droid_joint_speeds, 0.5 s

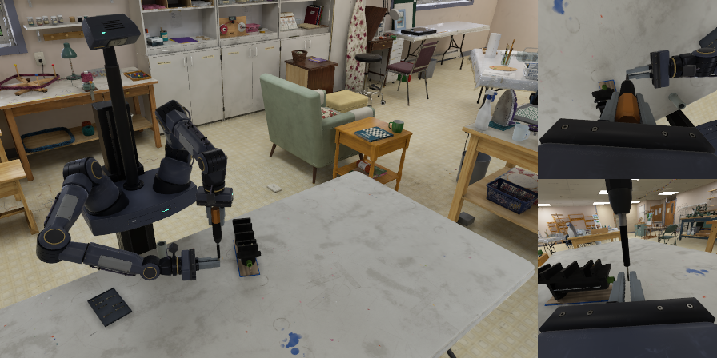R joints 35 92 51 87 60 20 15, 581 70 128, 42 90 -6, 91 -42 -1, 8. L joints -41 57 -52 57 21 82 142, 586 78 306, -1 0 -100, -64 -77 0, 28. Torso joints 548. Base. Camera 1550 -423 1081, -70 52 -50, 59 81 1

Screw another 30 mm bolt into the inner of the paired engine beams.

[0.04, -0.03, 0.00, 0.05, -0.01, -0.01, -0.02, 0.92, 0.01, -0.04, 0.02, 0.02, -0.04, 0.01, -0.15, 1.00, 0.000, 0.000, 0.000, 0.000]
